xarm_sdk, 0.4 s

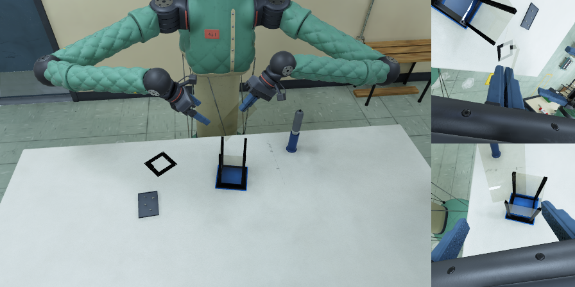R 619 -118 336, -12 65 -75, 97 23 4, 105. L 595 37 323, 12 -62 -77, 25 -73 63, 2. Base. Camera 1534 -140 1114, -69 5 -72, 8 100 -1
right.set_servo_cartesian([619.0, -117.9, 336.0, 176.7, -41.3, 105.5])
right.set_gripper_position(815)
left.set_servo_cartesian([595.0, 36.7, 323.0, 140.7, 3.8, 15.7])
left.set_gripper_position(14)
base.move(0.0, 0.0, 0.0)

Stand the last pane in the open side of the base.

right.set_servo_cartesian([604.9, -178.9, 263.1, 174.2, -29.1, 112.4])
right.set_gripper_position(781)
left.set_servo_cartesian([599.8, 30.0, 331.3, 148.9, 11.3, 29.5])
left.set_gripper_position(1)
